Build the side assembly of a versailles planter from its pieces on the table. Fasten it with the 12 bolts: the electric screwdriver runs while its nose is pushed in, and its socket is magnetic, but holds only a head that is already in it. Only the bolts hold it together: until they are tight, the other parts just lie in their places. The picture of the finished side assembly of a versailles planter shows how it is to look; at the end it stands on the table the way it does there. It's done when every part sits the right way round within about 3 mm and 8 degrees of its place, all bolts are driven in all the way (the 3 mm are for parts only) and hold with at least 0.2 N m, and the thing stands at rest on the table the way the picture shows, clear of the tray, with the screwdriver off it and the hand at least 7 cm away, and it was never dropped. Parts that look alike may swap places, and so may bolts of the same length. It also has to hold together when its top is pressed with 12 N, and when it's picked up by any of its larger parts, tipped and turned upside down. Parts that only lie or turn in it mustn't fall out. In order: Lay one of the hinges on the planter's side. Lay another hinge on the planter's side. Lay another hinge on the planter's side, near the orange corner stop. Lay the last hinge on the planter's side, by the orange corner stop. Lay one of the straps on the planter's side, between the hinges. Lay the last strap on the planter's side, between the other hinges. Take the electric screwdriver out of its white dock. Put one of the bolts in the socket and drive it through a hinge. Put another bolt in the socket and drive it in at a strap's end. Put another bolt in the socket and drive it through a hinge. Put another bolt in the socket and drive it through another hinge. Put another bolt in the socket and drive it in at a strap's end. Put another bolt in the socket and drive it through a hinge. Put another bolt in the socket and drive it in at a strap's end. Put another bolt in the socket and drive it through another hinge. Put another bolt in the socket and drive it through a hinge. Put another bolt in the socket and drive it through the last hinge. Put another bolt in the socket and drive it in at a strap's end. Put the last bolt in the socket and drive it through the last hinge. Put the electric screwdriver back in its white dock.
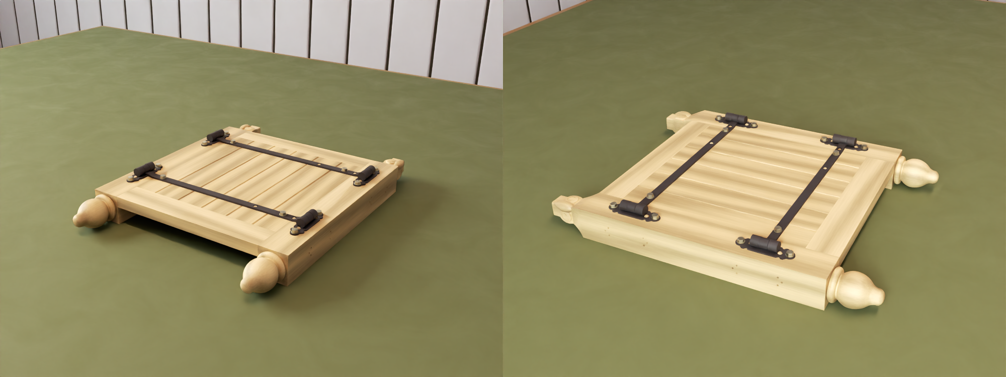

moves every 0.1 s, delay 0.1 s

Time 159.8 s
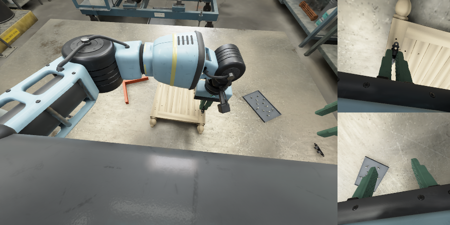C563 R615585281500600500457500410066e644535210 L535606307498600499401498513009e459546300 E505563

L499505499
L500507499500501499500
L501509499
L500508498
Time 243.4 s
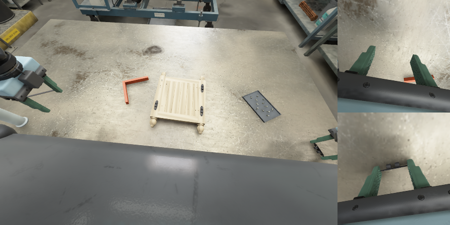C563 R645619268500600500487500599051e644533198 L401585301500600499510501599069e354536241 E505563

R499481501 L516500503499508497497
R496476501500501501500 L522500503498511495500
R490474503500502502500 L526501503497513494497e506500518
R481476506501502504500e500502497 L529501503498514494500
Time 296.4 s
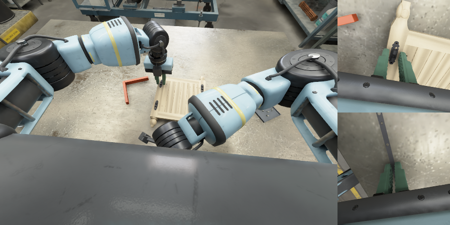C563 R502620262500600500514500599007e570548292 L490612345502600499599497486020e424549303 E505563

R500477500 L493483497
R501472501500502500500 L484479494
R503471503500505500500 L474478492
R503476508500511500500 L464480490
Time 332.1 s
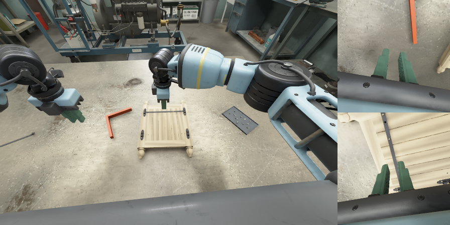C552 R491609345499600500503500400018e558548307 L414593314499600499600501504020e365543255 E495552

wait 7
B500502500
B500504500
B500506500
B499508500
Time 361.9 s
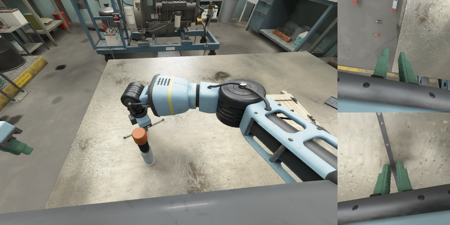C552 R472627324500600500549500413014e544557302 L390592284499600499600501503020e355541216 E495552

hold
R500502501500500500497
hold
R500502500500500500497
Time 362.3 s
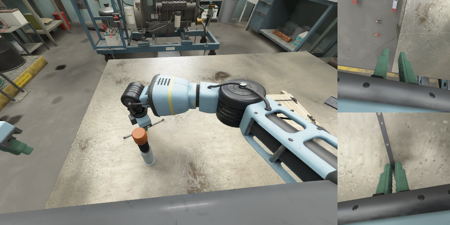C552 R472627324500600500549500413008e544557302 L390592284499600499600501503020e355541216 E495552

hold
hold
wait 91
R500501500 L501500501500500500507
R501497500 L505496501500501500500
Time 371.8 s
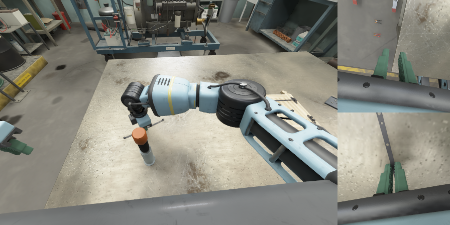C552 R472627324500600500549500413007e544557302 L390592284499600499600501503020e355541216 E495552

R501491500 L510491501500502500509
R500481500 L518486501500503500500
R501474500 L526481501500503500507
R505470501 L531476501500504500500
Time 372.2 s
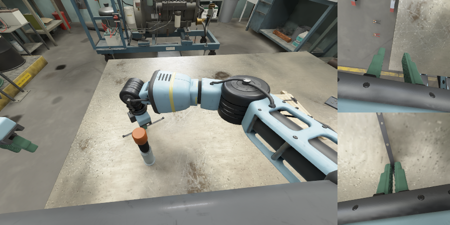C552 R472621323500600500549500413007e545555302 L396587285499600499600501500041e355541219 E495552

R511471501500501500500 L533474502500505500507
R520477502500502500500 L535472503500506500500e506489532
R530485502500502500500 L537471503500506500507
R540493502500503500500 L539470502499505500500
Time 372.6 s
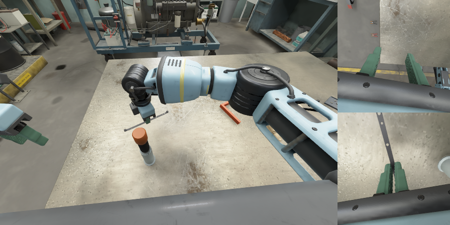C552 R478610324500600500547500412007e552549304 L411575286499600500600501492055e357538231 E495552

R547499501499504500500 L539471501499505500505
R550500502499504500500 L537471501500505500500e516482535
R549500502500503500500 L536474501500506499500
R549500503500503499500 L538480502500506499500
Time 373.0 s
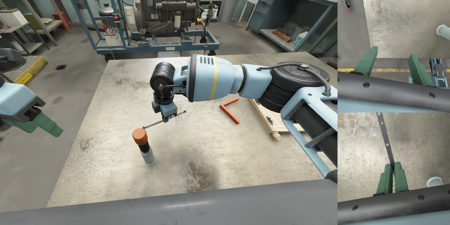C552 R499610325499600500542500409007e571548305 L428563287499600500599501484060e364533248 E495552

R550501503499504499500 L540487502499506500500e525485535
R550499504500504500500 L543492503500506500500
R551500502500504500500e544497486 L547498503500507500500
R551497502500504500500 L548501503500507499500
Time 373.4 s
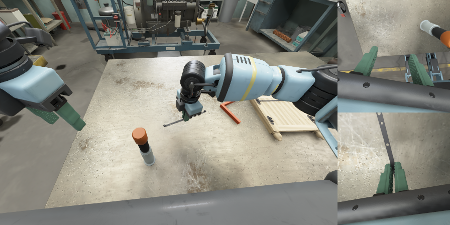C552 R521609326500600500537500407007e592547300 L447557287499600500597501475060e375525263 E495552

R552499502499504500500 L546504502500507499500
R552499503499503500500 L546505501500506500500
R552501503500503499500 L546507501500506500500e539493526
R551502502500504499500e533497476 L543508502500506499500
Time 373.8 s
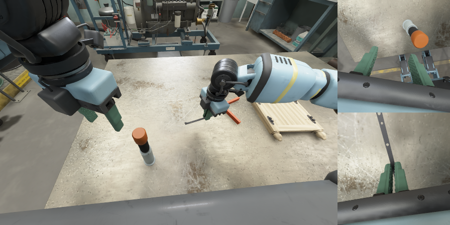C552 R544608327500600500532500405007e610545291 L468559288499600500594501465060e391522278 E495552

R549502501500504500500 L536507503500506499500
R548500502500504500500 L526507502500504500500
R548500502500504500500 L516507502501502500500
R548500502500503500500 L507506501
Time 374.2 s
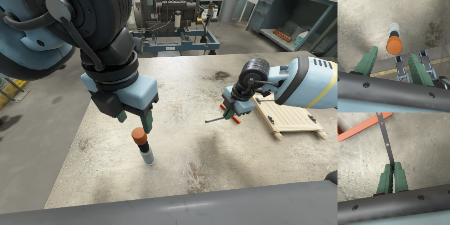C552 R568610330500600500527500404007e626546282 L483564291499600500591501458060e407522288 E495552

R548501502500503499500e519496476 L501504500
R548501503500504499500
R548500503500504500500
R551501502499504500500
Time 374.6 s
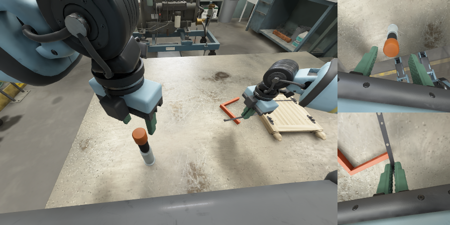C552 R588609329500600500521500402007e633544269 L483564289499600500591501458060e407521287 E495552

R551499503500504500500
R550499502500504500500 L500500500
R549500501500504499500
R550500502500504499500
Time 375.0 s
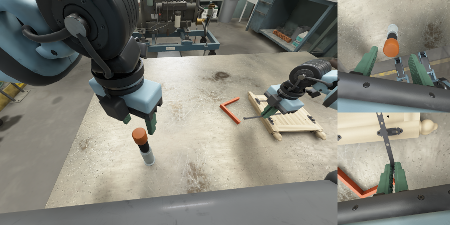C552 R610609329499600499515500401007e639544259 L483563289499600501591501458060e407521286 E495552

R550499504500503500500
R551498504500503500500
R550499504500504499500
R549499503500504499500
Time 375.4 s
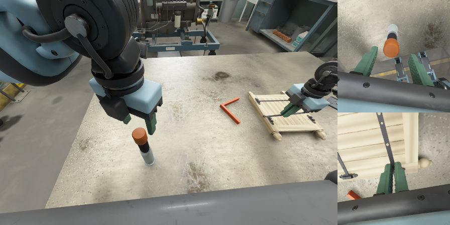C552 R632609331499600499510499400007e641544255 L483563289499600500591501458060e407521286 E495552

R548499503501504500500e499497502
R545500503501504500500
R540502504500503499500
R530505503500502499500
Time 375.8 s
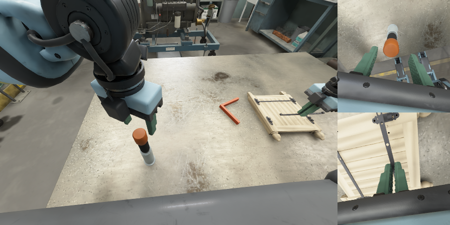C552 R653610332499600500504500400007e640545256 L483565290499600501591501458060e407522287 E495552

R521506501
R511506500500501499500
R504504500
R501502500
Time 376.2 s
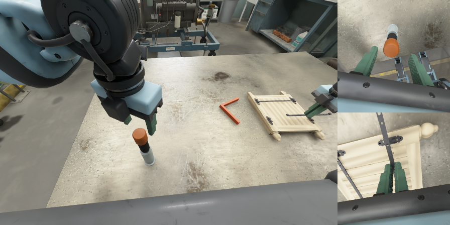C552 R661612332500600499502499400007e639546260 L483565289499600500591501458060e407522287 E495552

hold
hold
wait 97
R498501500
R493502500
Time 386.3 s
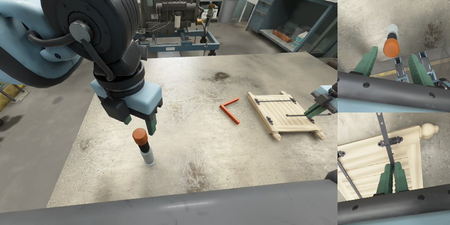C552 R661612332500600500502500400007e639546260 L483565290499600500591501458060e407522287 E495552

R487503499
R481504498500500501500
R477505497
R476506497
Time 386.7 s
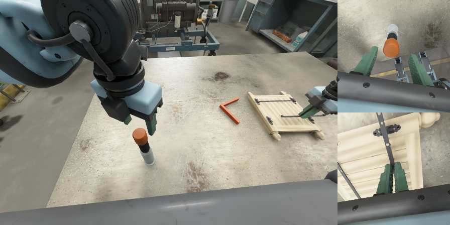C552 R654614332500600500502500400007e639546258 L483565289499600500591501458060e407522287 E495552

R480506498
R487506500
R492506501
R496504501
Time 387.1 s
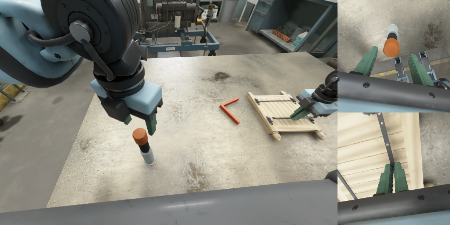C552 R647617331500600500502500400007e640547256 L483565290499600500591501458060e407522287 E495552

R499502501
hold
R500501500
R500501499
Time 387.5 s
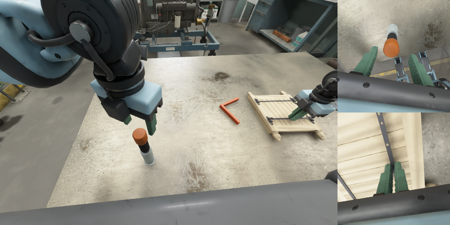C552 R646618332499600500502500400007e640547257 L483565290499600500591501458060e407522287 E495552

R500501498
R500501498
hold
hold
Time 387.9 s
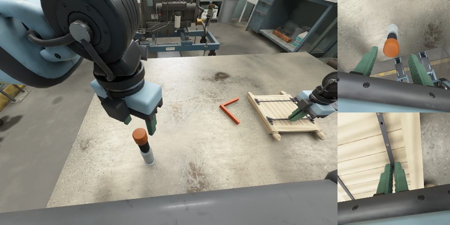C552 R646618331499600500502500400007e640547256 L483565289499600500591501458060e407522287 E495552

R500501501
R500501502
R500501502
R500501501
R500501501
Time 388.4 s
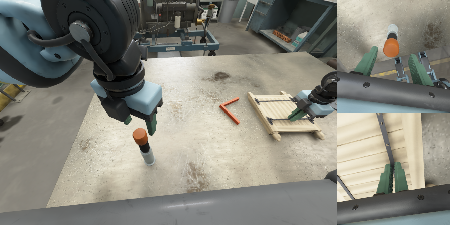C552 R646619332499600499502499400007e640547257 L483565290499600500591501458060e407522287 E495552

R500501500
R500501499
R500502498
hold
hold
